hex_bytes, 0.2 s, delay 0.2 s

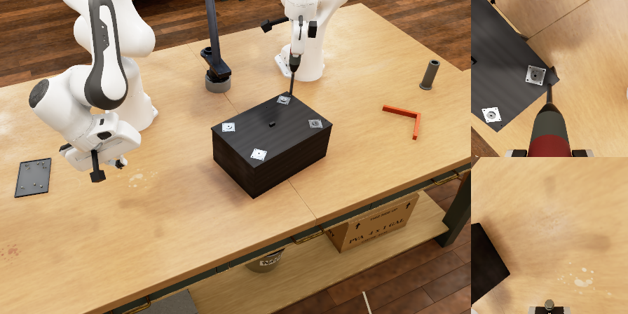R -307 823 793, 46 88 7, -88 46 -4, 2. L 183 682 1139, -1 100 0, 9 0 100, 35. Camera 998, 0 71 70, 100 0 0

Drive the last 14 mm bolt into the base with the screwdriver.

8036D38238357F2634F5D7FF7FE80A800800800FF0
